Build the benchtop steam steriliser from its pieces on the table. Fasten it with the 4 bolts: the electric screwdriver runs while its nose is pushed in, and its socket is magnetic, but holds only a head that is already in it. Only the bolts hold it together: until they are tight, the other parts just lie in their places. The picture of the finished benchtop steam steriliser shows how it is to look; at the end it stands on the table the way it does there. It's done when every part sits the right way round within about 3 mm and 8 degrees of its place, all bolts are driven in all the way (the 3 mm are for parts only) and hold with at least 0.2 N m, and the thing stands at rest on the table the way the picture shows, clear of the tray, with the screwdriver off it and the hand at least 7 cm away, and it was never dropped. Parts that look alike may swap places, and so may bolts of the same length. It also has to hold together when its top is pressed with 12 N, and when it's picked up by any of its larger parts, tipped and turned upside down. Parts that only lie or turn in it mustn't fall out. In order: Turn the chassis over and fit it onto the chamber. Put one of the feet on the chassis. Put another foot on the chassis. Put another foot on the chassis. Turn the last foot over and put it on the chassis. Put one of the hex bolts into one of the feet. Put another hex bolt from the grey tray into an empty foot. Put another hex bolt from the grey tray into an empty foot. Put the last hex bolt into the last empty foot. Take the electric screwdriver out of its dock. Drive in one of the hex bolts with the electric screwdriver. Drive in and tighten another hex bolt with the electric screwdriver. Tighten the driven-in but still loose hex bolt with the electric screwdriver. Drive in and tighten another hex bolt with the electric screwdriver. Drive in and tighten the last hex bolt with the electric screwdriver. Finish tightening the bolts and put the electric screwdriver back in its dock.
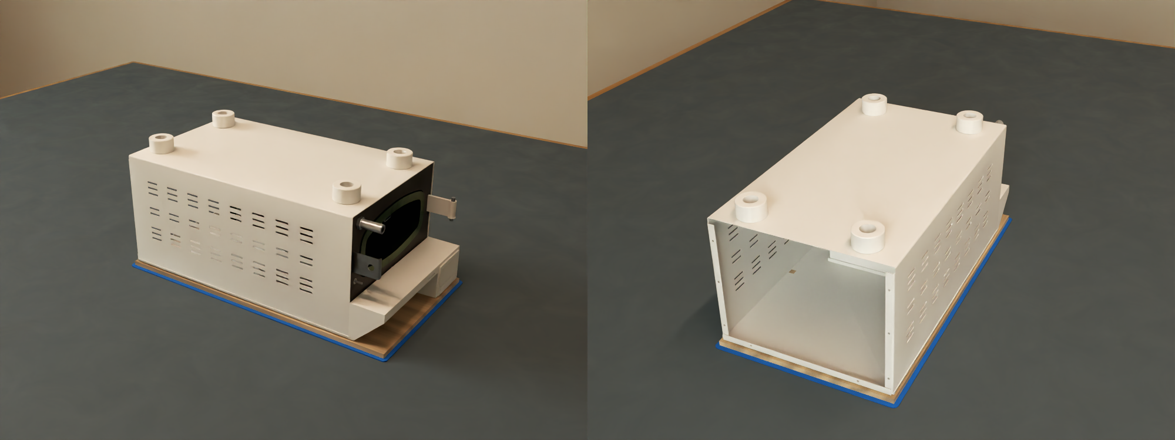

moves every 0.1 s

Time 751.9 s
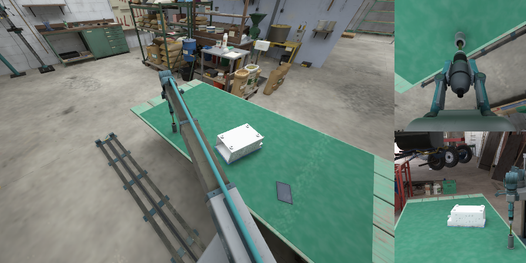C547 R454646443499600501528501404030e462592420 E544546

R500530500
R500536500
R501537500
R501534500
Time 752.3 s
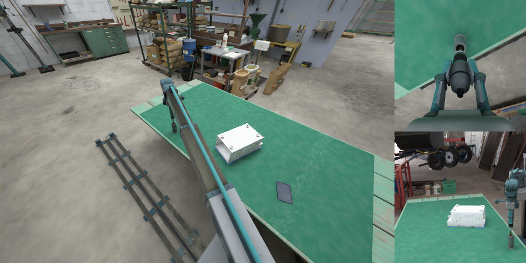C547 R454659443499600501528501404030e462602420 E544546

R501528500
R500522500
R499515500
R499508499
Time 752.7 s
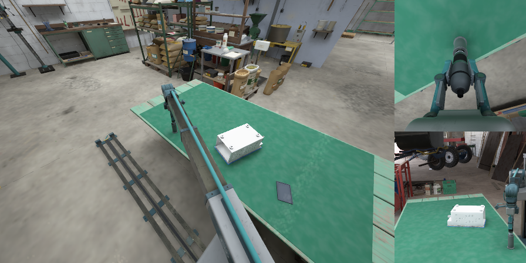C547 R454666443499600501528501404030e462610420 E544546

hold
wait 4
R500500500
R500501500
R500503500
